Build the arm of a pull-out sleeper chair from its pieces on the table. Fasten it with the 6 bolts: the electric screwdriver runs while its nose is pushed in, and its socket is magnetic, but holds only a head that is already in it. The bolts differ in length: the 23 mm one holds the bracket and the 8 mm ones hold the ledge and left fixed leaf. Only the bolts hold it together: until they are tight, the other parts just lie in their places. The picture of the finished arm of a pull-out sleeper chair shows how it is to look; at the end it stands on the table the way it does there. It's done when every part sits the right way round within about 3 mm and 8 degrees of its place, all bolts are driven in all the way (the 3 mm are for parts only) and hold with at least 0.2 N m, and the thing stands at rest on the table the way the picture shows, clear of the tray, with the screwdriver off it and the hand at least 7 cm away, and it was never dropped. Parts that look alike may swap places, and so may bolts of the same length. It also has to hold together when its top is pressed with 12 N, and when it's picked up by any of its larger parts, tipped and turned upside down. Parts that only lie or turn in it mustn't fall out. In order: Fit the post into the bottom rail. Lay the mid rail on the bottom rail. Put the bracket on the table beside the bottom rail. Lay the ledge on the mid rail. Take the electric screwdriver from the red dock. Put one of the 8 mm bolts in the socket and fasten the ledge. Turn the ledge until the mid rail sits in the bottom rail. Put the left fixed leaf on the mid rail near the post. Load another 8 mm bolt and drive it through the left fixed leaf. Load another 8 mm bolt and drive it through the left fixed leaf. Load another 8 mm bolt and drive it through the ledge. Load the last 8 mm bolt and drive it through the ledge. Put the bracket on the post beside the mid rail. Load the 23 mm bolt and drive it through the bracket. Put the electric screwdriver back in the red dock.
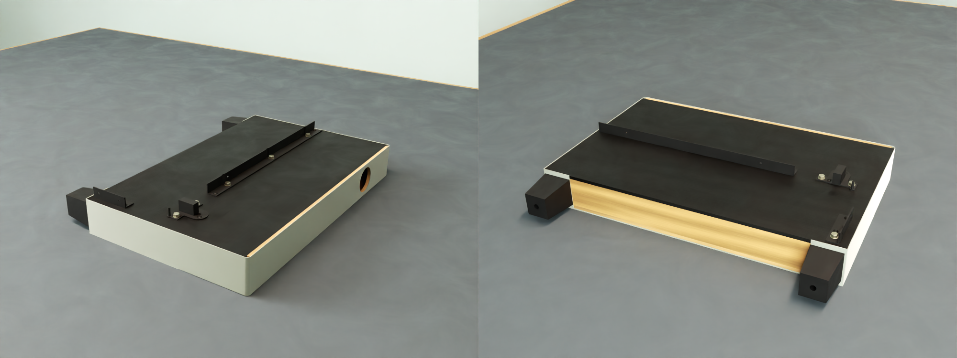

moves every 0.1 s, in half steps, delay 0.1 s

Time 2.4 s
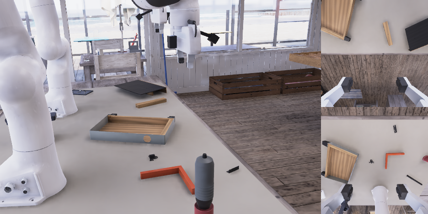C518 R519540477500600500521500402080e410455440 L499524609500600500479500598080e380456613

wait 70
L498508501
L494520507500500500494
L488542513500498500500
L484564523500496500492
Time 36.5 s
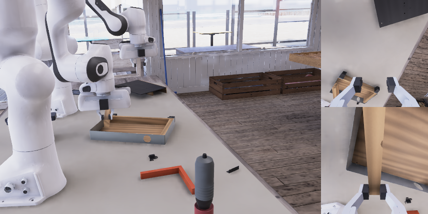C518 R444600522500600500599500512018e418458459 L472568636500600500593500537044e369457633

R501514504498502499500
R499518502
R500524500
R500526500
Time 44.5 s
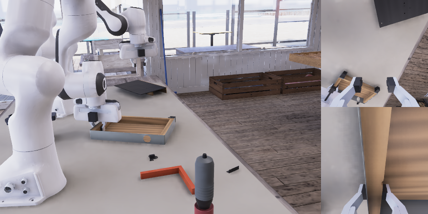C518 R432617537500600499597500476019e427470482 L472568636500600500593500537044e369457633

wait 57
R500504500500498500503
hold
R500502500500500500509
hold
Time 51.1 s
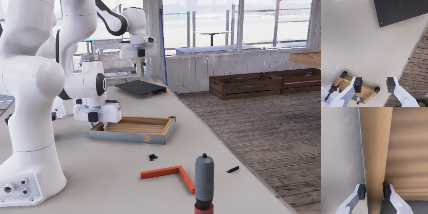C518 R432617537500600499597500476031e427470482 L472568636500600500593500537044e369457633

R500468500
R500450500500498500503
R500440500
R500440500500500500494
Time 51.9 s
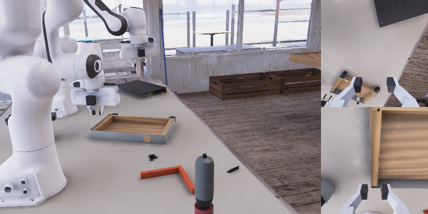C518 R432599537500600500597500477023e419461466 L472568636500600500593500537044e369457633

hold
hold
hold
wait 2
R507500498500504500500
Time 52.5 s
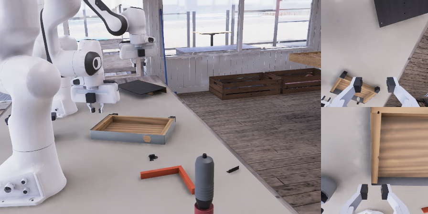C518 R432597537500600500597500477023e417460464 L472568636500600500593500537044e369457633

R539506486500514500500
R596514459499536502500
R654524419501560502500
R691530373501578502500
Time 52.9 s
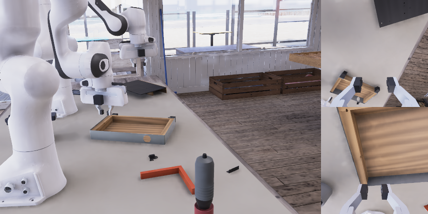C518 R446599532500600500592500460023e420460463 L472568636500600500593500537044e369457633

R695534329500588500500
R671532303500590500500
R629526305499582498500
R585520338497564497500
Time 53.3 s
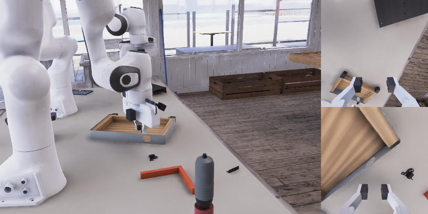C518 R483605496498600501551502414023e433461458 L472568637500600500593500537044e369457633

R544512398497538497500
R516504457499516498500
hold
R499500502
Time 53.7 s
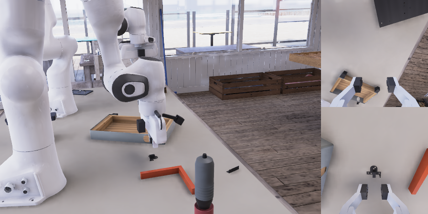C518 R492608477499600501528501404023e438462452 L472568636500600500593500537044e369457633

hold
hold
hold
hold
hold
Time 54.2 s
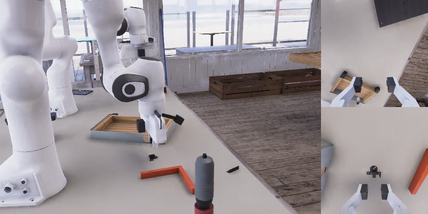C518 R492608478500600500528500404023e438462453 L472568636500600500593500537044e369457633

hold
R500500500
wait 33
R512500495500502500500
R526500488500504500500
R549500478500508500500
R572500472500512500500
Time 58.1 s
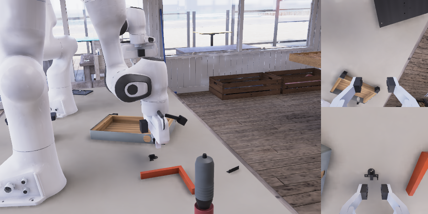C518 R495608476500600500526500404023e439462452 L472568636500600500593500537044e369457633

R588500464500514500500
R593500461500514500500
R594500459498514499500
R593500461498514499500
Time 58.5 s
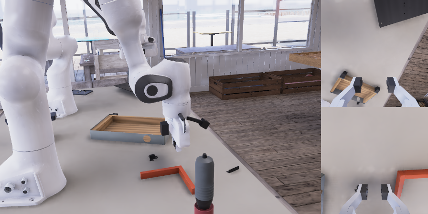C518 R514608468499600500517500401023e446466451 L472568636500600500593500537044e369457633

R595500461501516498500
R595500461501516498500
R595500461501514498500
R595498463501514498500
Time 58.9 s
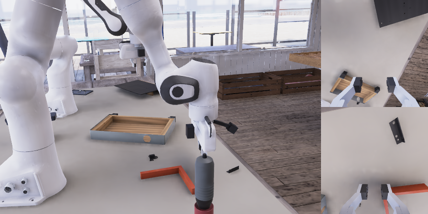C518 R534608460499600500506500400023e456471450 L472568636500600500593500537044e369457633

R591498462500514500500
R585498467500514500500
R565500472499510498500
R544500483499506498500
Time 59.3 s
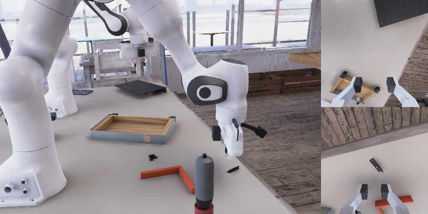C518 R552608453499600500496500400023e465479449 L472568636500600500593500537044e369457633

R520500493
hold
hold
hold
hold
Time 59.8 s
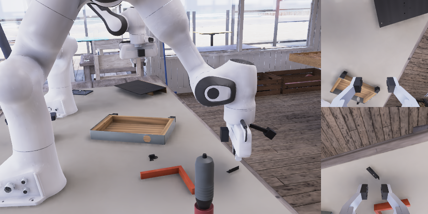C518 R556608451500600500494500400023e467481448 L472568636500600500593500537044e369457633

hold
R500500500
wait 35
L500500500500500500505
L501502504503504503500
L503508511507510504507
L506518524516520509500
L509530537525530513505
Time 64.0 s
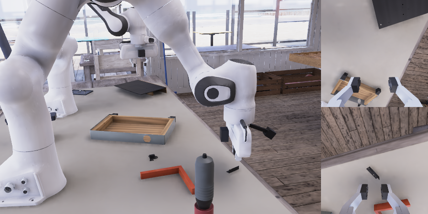C518 R556608451500600500494500400023e467481448 L472568638499600503594500534051e370457632

L510536546530538520500
L513540551529544524505
L513542551526546528500
L513542553523544531505
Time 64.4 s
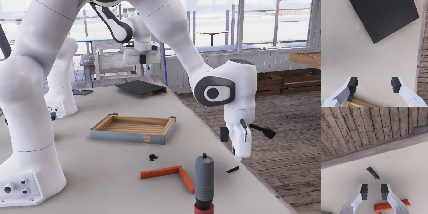C518 R556608451500600500494500400023e467481449 L474575647489597523599509509061e384457623

L513540553520544534500
L512540555515544537506
L513540553511544538500
L513542553504544538505e579542461
